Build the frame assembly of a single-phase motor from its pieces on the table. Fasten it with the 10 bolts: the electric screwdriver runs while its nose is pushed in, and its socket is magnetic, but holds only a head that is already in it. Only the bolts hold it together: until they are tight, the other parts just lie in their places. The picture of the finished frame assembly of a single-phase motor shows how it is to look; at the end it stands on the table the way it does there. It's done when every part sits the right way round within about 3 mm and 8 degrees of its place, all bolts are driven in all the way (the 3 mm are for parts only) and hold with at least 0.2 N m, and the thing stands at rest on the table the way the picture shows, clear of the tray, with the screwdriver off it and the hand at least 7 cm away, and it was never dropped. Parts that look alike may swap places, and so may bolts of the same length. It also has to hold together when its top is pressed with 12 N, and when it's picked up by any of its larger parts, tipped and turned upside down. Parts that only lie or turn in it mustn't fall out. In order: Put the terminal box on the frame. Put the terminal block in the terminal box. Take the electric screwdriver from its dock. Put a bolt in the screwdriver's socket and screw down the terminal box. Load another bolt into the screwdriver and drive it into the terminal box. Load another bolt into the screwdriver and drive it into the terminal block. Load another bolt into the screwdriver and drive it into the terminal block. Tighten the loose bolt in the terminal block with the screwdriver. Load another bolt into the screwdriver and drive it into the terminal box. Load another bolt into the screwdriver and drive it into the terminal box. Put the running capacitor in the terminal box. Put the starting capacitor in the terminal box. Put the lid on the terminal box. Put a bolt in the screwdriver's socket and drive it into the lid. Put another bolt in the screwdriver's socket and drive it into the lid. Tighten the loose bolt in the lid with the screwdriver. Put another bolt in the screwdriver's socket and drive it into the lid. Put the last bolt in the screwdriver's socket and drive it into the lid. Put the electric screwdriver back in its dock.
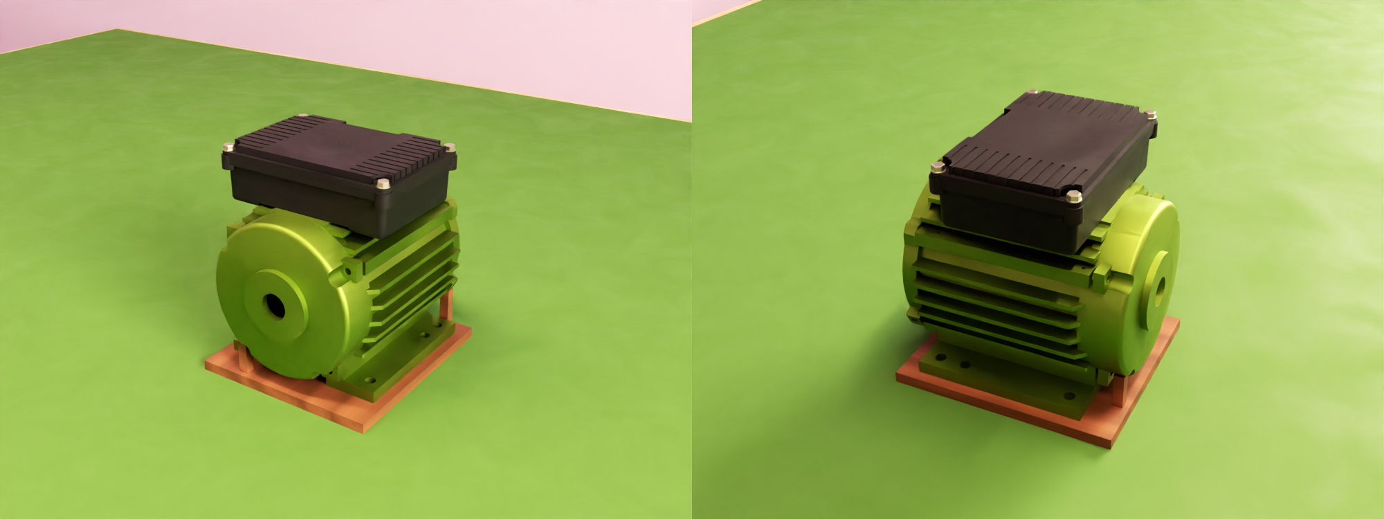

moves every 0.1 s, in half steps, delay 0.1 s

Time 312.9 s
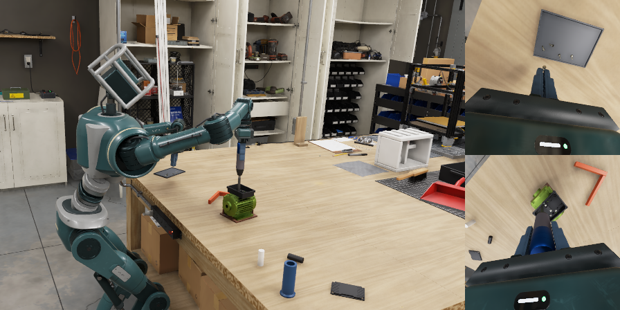C517 R516636697502600500485501599035e493591626 L435686810486598513568500574002e369643807

R502508500 L543492455516572515500e553458507
L546492457519572510500e550464503
R500508500 L546490459520572508500
R500508500 L548490458522572505500
R500508500 L550492456521572503500
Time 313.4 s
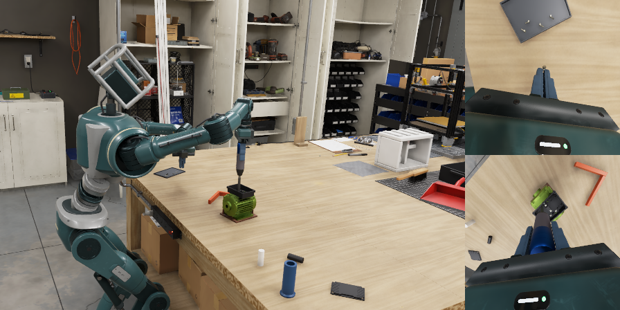C517 R516636697502600500484500599035e493592626 L449683797497591540600500508002e382636807

L551490456520572499500
L553488455522574497500e524488497
L553486453521572493500
L554486449520572489500
R500508500 L556486446518574488500
